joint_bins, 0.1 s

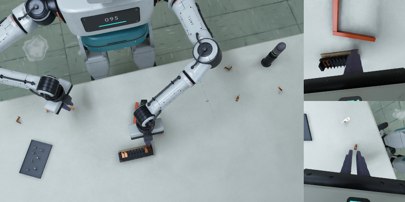R joints 70 68 -77 133 81 -91 9, 326 -261 69, 0 0 -100, -82 58 0, 14. L joints 96 12 -114 81 88 -64 -110, 548 38 38, 22 -1 -98, 0 100 -1, 0. Torso joints 303. Base. Camera 727 7 1278, -27 7 -96, 22 97 1

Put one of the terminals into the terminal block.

128 128 128 128 128 128 128 28 128 128 128 128 128 128 128 0 128 128 128 128
